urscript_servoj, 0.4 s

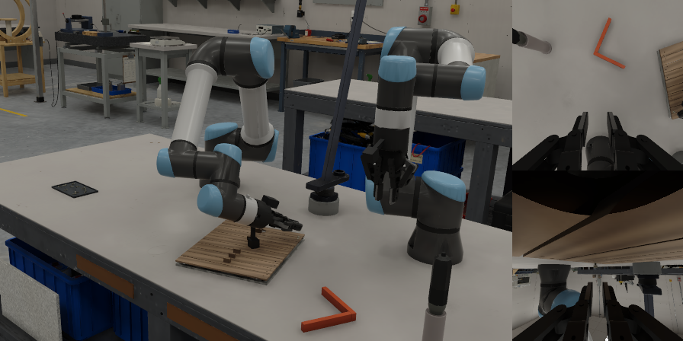R joints 32 38 93 76 43 28, 297 99 65, -86 32 -40, -35 -94 1, 14. L joints -25 -25 120 96 90 -25, 399 432 270, 1 1 -100, 0 -100 -1, 28. Camera 1555 1043 698, -72 -62 -29, -66 75 3
servoj([0.5634, 0.6580, 1.6304, 1.3291, 0.7433, 0.4886]) # right
rq_move(213) # right
servoj([-0.4320, -0.4335, 2.1008, 1.6706, 1.5730, -0.4328]) # left
rq_move(172) # left

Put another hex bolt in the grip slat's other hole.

servoj([0.4437, 0.4906, 1.7948, 1.4086, 0.8187, 0.3830]) # right
rq_move(225) # right
servoj([-0.4331, -0.4342, 2.1010, 1.6704, 1.5721, -0.4339]) # left
